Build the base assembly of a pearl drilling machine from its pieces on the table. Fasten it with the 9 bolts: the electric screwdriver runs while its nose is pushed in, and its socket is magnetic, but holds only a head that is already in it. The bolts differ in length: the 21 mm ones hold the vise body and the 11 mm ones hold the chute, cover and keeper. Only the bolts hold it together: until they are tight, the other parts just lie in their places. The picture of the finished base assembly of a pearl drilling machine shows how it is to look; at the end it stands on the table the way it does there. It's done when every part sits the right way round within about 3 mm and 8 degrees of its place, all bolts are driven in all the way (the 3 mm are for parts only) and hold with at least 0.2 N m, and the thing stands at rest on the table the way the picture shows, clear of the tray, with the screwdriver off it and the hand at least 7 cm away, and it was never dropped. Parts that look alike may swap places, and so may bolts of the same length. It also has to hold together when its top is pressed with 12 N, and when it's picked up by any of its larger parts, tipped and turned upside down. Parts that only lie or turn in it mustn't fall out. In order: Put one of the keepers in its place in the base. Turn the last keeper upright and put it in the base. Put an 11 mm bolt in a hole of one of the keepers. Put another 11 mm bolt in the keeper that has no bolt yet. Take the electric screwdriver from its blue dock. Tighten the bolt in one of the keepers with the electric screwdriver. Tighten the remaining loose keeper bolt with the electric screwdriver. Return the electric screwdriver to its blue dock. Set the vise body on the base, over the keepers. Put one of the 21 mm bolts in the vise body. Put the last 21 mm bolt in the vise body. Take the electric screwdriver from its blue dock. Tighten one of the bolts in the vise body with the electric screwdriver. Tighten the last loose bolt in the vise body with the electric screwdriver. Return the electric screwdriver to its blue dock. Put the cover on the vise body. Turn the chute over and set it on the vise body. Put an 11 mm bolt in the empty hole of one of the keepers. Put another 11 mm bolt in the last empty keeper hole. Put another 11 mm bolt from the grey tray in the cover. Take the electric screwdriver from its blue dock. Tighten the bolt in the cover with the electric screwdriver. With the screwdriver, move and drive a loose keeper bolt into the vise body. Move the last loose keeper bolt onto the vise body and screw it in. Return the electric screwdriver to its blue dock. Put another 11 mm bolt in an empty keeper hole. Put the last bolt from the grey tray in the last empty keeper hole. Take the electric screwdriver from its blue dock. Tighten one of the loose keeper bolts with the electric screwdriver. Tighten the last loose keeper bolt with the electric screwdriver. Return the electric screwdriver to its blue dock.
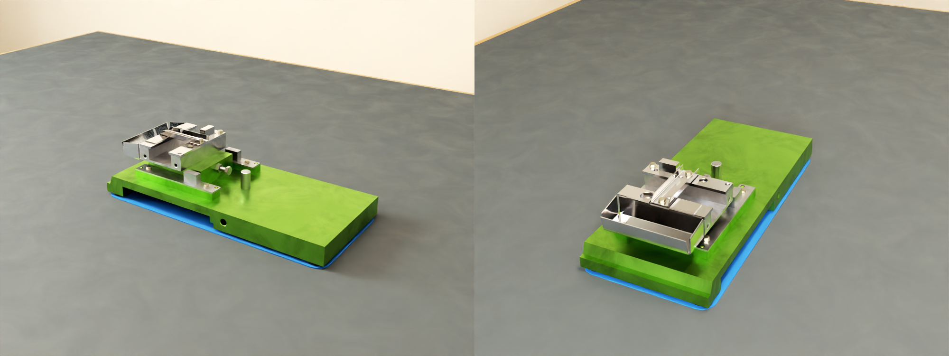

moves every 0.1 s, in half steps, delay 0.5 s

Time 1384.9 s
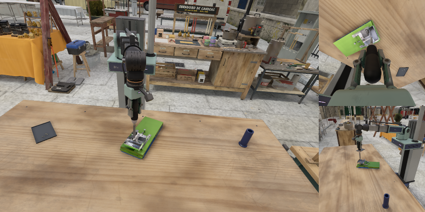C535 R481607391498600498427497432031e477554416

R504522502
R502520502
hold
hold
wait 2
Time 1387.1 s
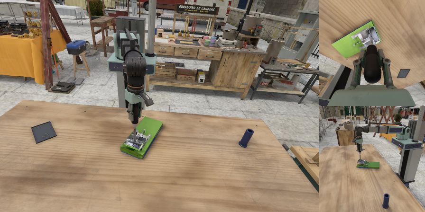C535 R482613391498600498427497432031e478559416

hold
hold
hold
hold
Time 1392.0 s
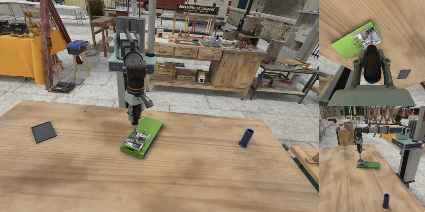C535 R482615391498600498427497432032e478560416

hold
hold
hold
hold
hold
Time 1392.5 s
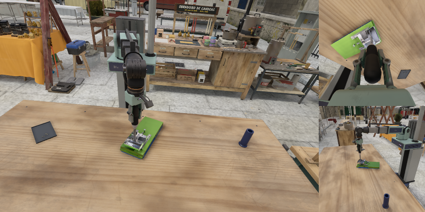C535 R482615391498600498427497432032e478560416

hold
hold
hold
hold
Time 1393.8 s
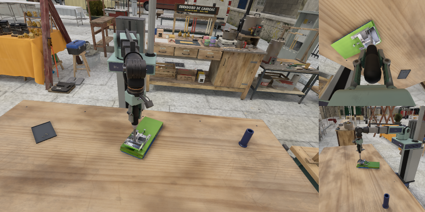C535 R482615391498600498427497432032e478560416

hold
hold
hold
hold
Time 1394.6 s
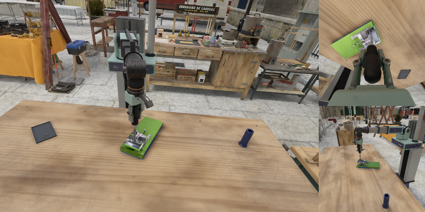C535 R482615391498600498427497432032e478560416

hold
hold
hold
hold
hold
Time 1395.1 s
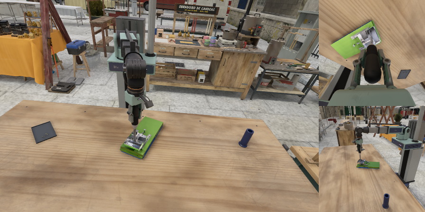C535 R482615391498600498427497432032e478560416

hold
hold
hold
hold
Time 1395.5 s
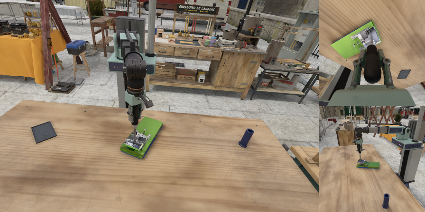C535 R482615391498600498427497432032e478560416

hold
hold
hold
hold
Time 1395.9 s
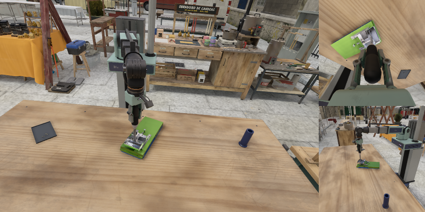C535 R482615391498600498427497432032e478560416

hold
hold
R500500500
R500486500
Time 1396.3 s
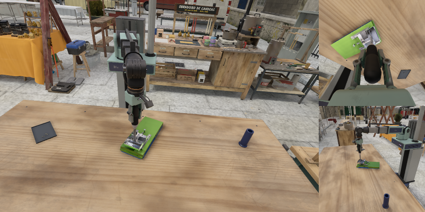C535 R482615391498600498427497432032e478560416

R500460500
R502432500
R504400500
R508380502
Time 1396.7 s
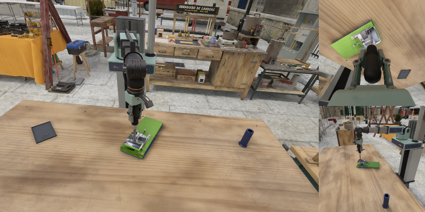C535 R482615391498600498427497432032e478560416

R521370509
R535374520
R556428537
R571498550
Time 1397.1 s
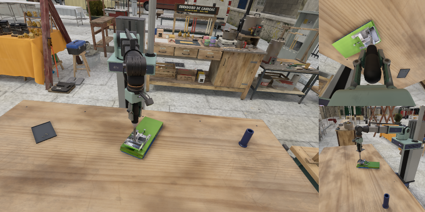C535 R482608391498600498427497432032e478553417

R573564552
R563600548
R548608539
R538604530
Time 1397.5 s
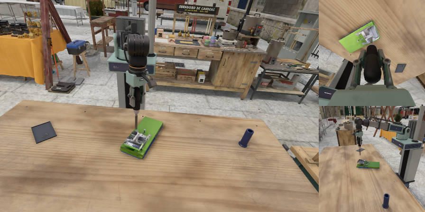C535 R484591392498600498427497432032e480540417

R529590522
R523578515
R513560511
R508544506
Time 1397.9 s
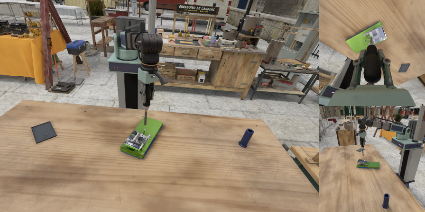C535 R495595400498600498427497432032e489544424

R504526504
hold
R500502502
hold
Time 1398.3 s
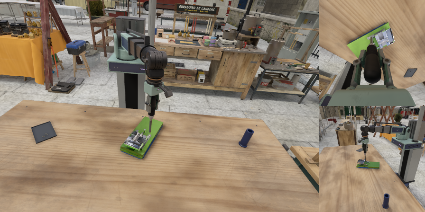C535 R500611404498600498427497432032e493557428

hold
hold
hold
hold
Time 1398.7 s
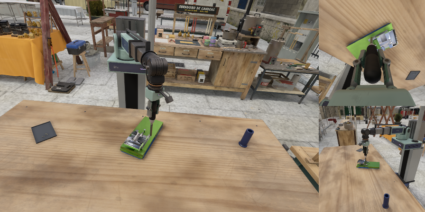C535 R501617405498600498427497432032e494562429

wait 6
R498500502
R493502510
R491508515
R489512519
R489514519
R491510515
R495506510
R500502504
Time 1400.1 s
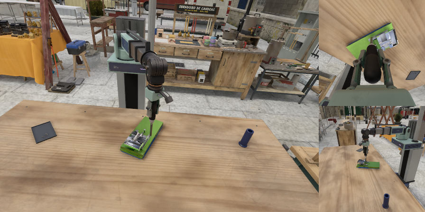C535 R501617405498600498427497432032e494562430

R504500500
R504500496
hold
R500498494
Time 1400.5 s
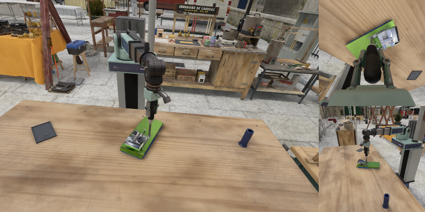C535 R499619408498600498427497432032e492564433

R498498496
R496498498
R494498502
R496500506
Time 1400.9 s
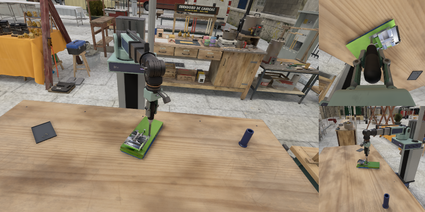C535 R500620408498600498427497432032e492565433

hold
R500500506
R502500506
R504498504
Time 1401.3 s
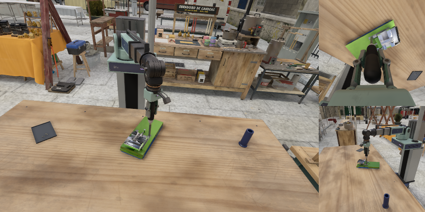C535 R499620408498600498427497432032e492565432

R506498502
R506500498
R504500496
R500500494
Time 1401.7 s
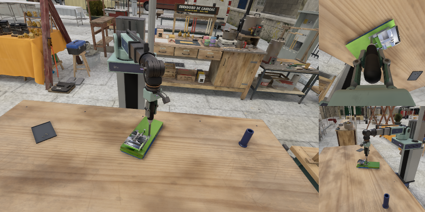C535 R499620408499600498427497432032e492565433

R496500496
R494498498
R494498500
R496498504
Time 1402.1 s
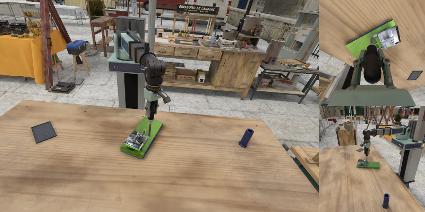C535 R500620409498600497427497432032e492565433

hold
R500498506
R502498504
R502498500
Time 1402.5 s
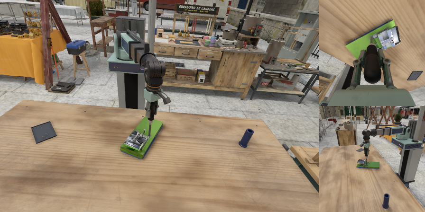C535 R499620408498600498427497432032e492565432

R502498498
hold
R500498498
hold
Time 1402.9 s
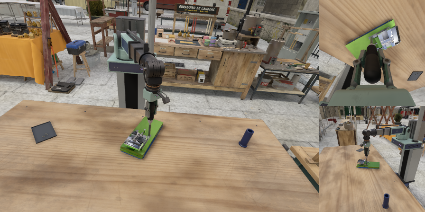C535 R499620408499600497427497432032e492565433

hold
hold
hold
hold
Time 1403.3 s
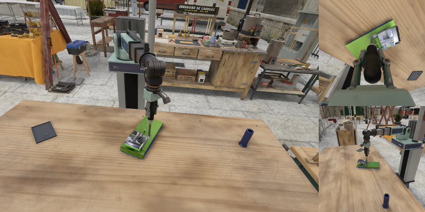C535 R499620408498600498427497432032e492565433

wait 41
R500492500
R500480500
R496460498
R486440495
R471430490
R451428483
R439440476
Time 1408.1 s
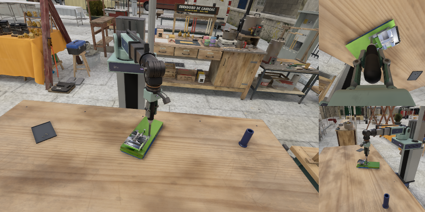C535 R499620408498600498427497432032e492565433

R435460474
R445484479
R465504486
R482512493
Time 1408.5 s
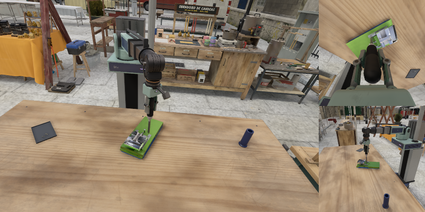C535 R498612407498600498427497432032e491559432

hold
hold
hold
hold
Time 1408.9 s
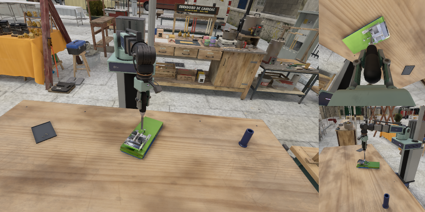C535 R488605404499600498427498432032e483552429

hold
hold
hold
hold
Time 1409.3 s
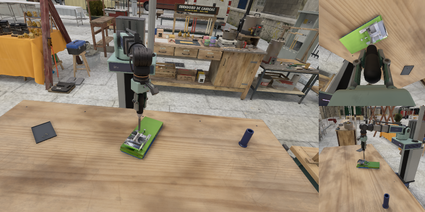C535 R486607403498600498427497432032e481554428

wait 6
R500504500
R502512502
R502520502
R504524502
R502520500
hold
hold
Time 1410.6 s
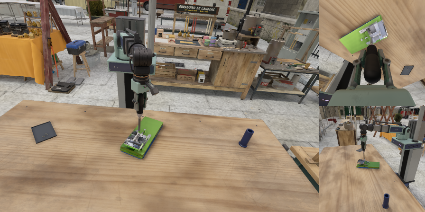C535 R486607403498600498427497432032e481554428

hold
hold
hold
hold
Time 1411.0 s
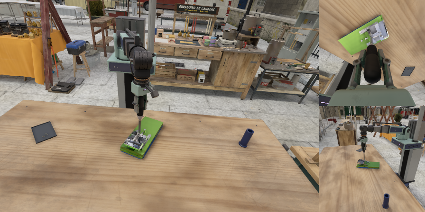C535 R486611403498600498427497432032e481558428

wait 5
R500504500
R500510500
R500510500
hold
hold
hold
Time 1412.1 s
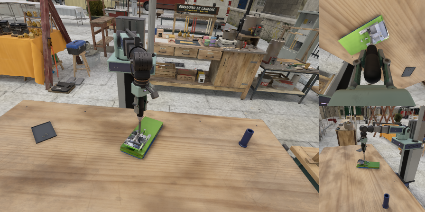C535 R486611403498600498427497432032e481558428

hold
hold
hold
hold
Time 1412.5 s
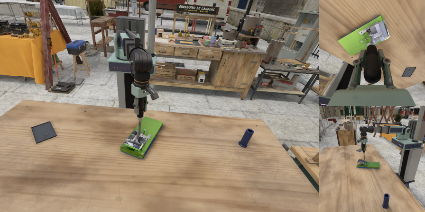C535 R487613403498600498427498432032e481559428

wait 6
R500504500
R500508500
R500510500
hold
hold
hold
R500508500
hold
R500510500
hold
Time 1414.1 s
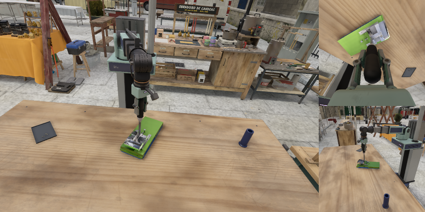C535 R486613403498600498427497432032e481559428

hold
hold
R500508498
hold
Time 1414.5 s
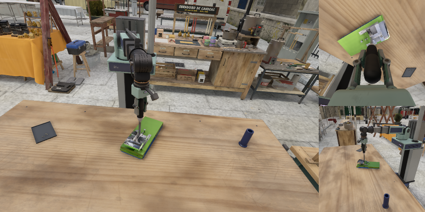C535 R486613403498600498427497432032e481559428

hold
R500508498
hold
R500510500
